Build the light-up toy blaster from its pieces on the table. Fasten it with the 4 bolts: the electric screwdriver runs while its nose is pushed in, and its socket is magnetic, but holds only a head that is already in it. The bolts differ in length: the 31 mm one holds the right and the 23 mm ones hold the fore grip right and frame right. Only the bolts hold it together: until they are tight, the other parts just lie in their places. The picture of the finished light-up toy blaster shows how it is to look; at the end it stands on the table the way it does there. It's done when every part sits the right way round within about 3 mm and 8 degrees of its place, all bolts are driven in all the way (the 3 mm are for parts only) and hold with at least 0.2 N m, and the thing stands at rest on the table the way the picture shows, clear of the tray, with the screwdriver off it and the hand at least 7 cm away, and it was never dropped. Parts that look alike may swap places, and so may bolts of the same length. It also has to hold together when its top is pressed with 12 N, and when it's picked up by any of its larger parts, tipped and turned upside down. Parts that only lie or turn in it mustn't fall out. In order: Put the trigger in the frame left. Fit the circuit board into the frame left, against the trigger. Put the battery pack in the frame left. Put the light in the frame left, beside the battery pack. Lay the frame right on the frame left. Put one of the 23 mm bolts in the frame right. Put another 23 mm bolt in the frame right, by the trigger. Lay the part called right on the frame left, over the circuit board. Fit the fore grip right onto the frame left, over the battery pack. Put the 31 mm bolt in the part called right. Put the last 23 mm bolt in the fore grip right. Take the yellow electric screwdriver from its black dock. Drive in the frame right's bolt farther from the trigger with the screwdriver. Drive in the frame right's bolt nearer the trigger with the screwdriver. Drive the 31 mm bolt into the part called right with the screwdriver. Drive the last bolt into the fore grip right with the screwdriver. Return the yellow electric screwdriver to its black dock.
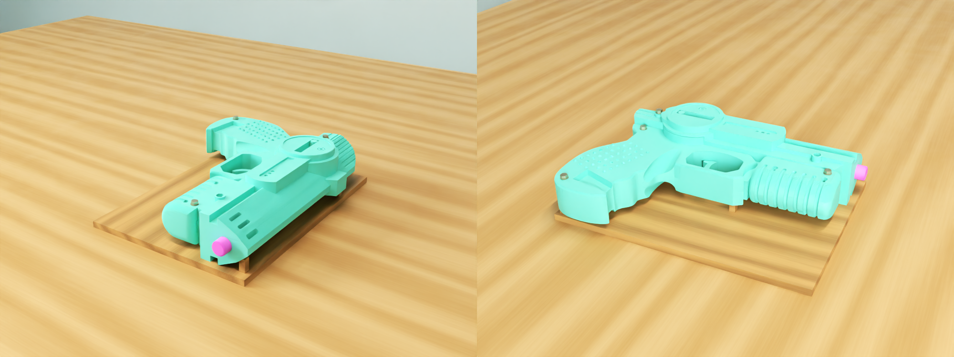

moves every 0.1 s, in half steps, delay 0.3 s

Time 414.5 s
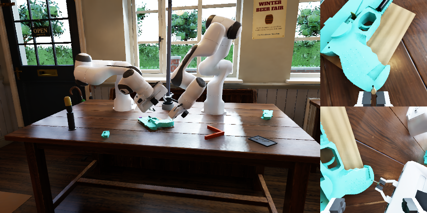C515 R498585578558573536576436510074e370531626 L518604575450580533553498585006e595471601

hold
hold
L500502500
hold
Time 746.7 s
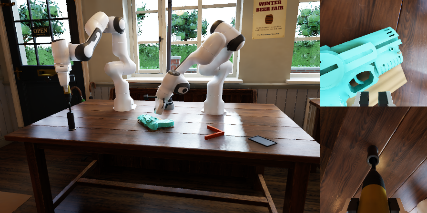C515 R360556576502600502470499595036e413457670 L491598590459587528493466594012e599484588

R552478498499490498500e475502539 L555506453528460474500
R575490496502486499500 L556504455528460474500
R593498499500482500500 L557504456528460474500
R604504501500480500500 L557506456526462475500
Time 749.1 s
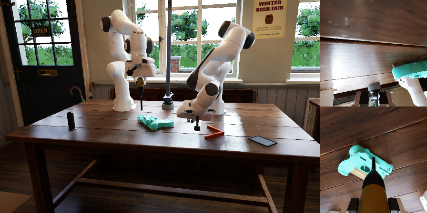C515 R475551576500600501412500547036e426455674 L541603554473575560404479483012e612483590

R603508499499480498500
R597508499499482498500
R584512498500484500500e559520485
R566518497499488498500
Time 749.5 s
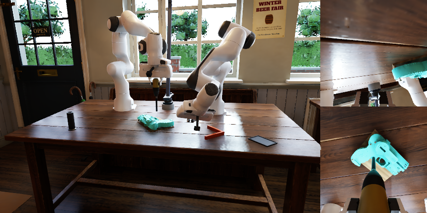C515 R495553576500600501406500534036e436457670 L541603554473575560404479483012e612483590

R540524497499492498500
R521524494
R506518495
R500510497
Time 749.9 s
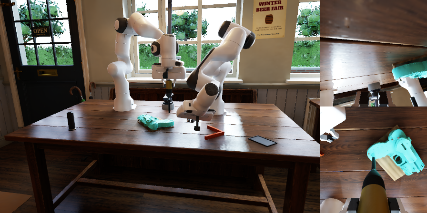C515 R514556576500600501403500522036e450462666 L541603554473575560404479483012e612483590

R500504500
hold
hold
hold
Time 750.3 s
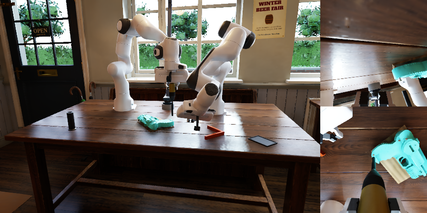C515 R516560576501600501402500522036e452463665 L541603554473575560404479483012e612483590

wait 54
R500502500
R499508498
R499514498
R499514496
R500512497
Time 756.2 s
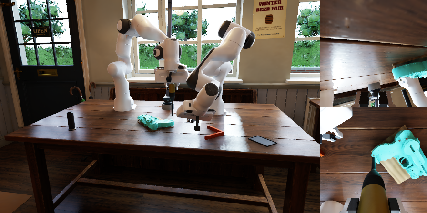C515 R516561576501600501402501522036e452463665 L541603554473575560404479483012e612483590

R500508497
R502504499
hold
hold
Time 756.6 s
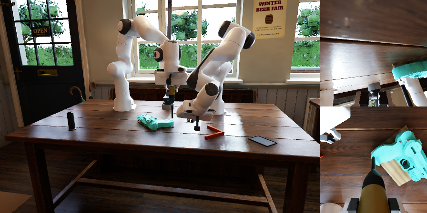C515 R516564575501600501402500522036e453464664 L541603554473575560404479483012e612483590

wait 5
R500502500
R500504500
R498506501
R498506501
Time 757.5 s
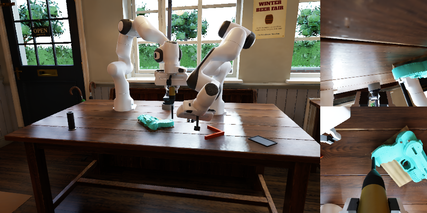C515 R516565575501600501402501522036e454464664 L541603554473575560404479483012e612483590

R498506501
R500506500
R500508500
R500508500
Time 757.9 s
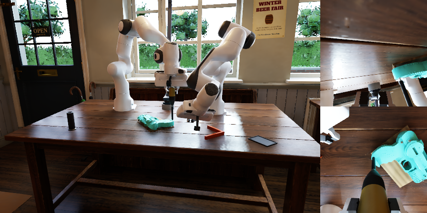C515 R516566575501600501402501522036e454465663 L541603554473575560404479483012e612483590

hold
hold
hold
hold
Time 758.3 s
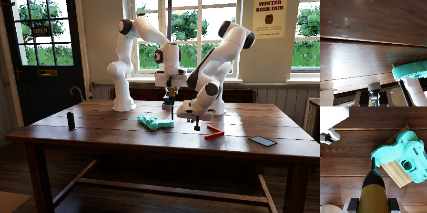C515 R516566575501600501402500522036e454465663 L541603554473575560404479483012e612483590

hold
hold
hold
hold
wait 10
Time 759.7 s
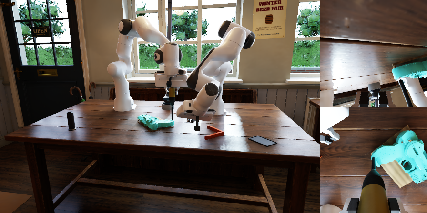C515 R516566575501600501402500522036e454465663 L541603554473575560404479483012e612483590

hold
hold
hold
hold
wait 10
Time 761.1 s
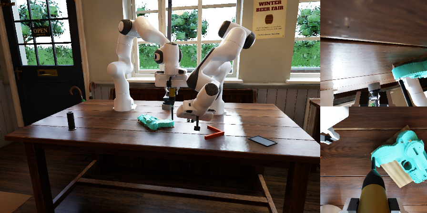C515 R516566575501600501402500522036e454465663 L541603554473575560404479483012e612483590

hold
R498506501
R498508501
R498510501
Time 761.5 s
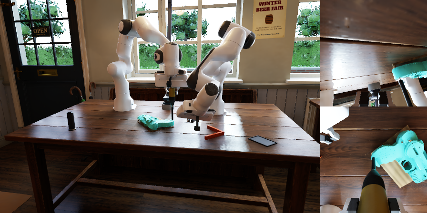C515 R516566575501600501402500522036e454465663 L541603554473575560404479483012e612483590

hold
R500510500
hold
R500510500
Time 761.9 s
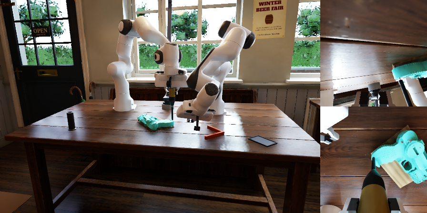C515 R516567575501600501402500522036e454465663 L541603554473575560404479483012e612483590

R498510501
R498512501
hold
hold
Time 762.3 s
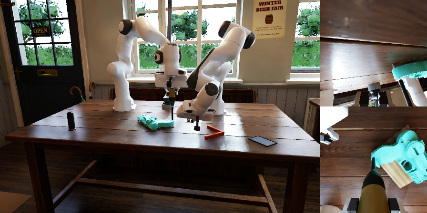C515 R516567575500600501402500522036e455465663 L541603554473575560404479483012e612483590

R500510500
R500512500
hold
hold
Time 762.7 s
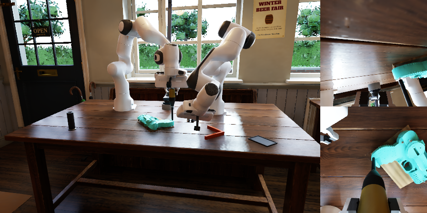C515 R516568575501600501402500522036e455465663 L541603554473575560404479483012e612483590

hold
hold
R498512501
hold
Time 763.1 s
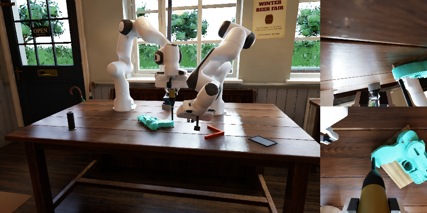C515 R516568575500600501402500522036e455465663 L541603554473575560404479483012e612483590

hold
hold
hold
hold
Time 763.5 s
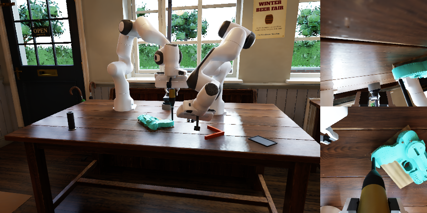C515 R516568575500600501402500522036e455465663 L541603554473575560404479483012e612483590

hold
R498512501
hold
hold
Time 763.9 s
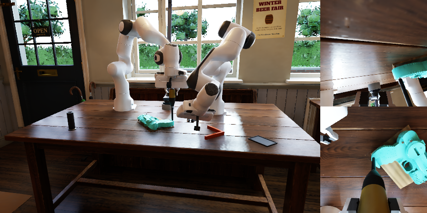C515 R516568575500600501402500522036e455465663 L541603554473575560404479483012e612483590

hold
hold
hold
hold
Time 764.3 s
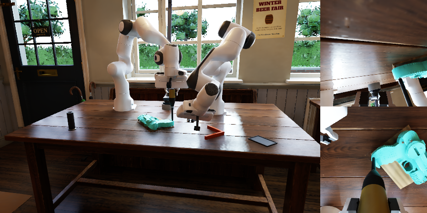C515 R516568575501600501402500522036e455465663 L541603554473575560404479483012e612483590

R500512500
hold
hold
hold
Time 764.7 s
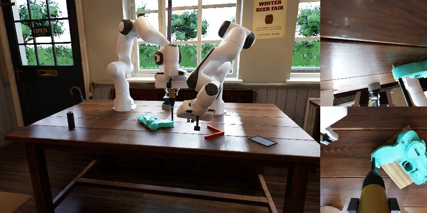C515 R516568575501600501402500522036e455465663 L541603554473575560404479483012e612483590

hold
hold
hold
hold
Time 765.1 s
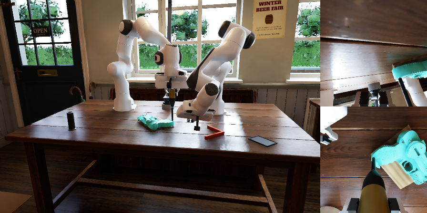C515 R516569575500600501402500522036e455466663 L541603554473575560404479483012e612483590

R498512501
hold
hold
hold
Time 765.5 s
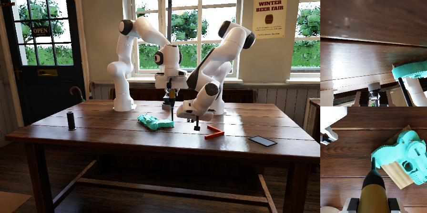C515 R516569575500600501402500522036e455466663 L541603554473575560404479483012e612483590

hold
hold
R500512500500502500500
hold
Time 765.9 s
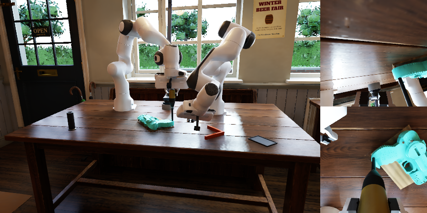C515 R516569575500600501402500520036e455465663 L541603554473575560404479483012e612483590

R498512501
hold
hold
hold
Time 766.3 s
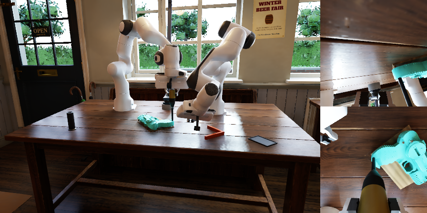C515 R516569575500600501402500521036e455466663 L541603554473575560404479483012e612483590

hold
hold
hold
hold
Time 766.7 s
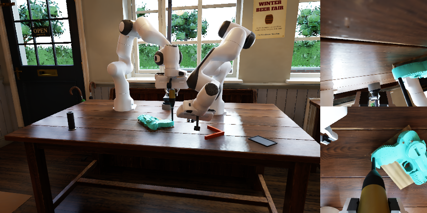C515 R516569575500600501402500521036e455466663 L541603554473575560404479483012e612483590

Re447498450
hold
hold
hold
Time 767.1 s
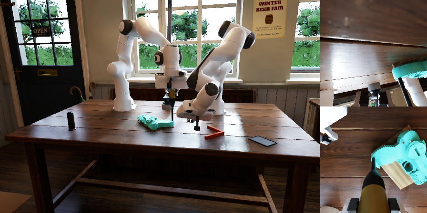C515 R516569575500600501402500521036e455466663 L541603554473575560404479483012e612483590

hold
hold
hold
hold
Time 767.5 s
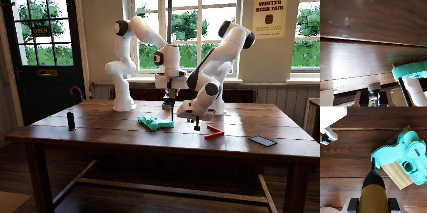C515 R516569575500600501402500521036e448465657 L541603554473575560404479483012e612483590

hold
hold
hold
hold
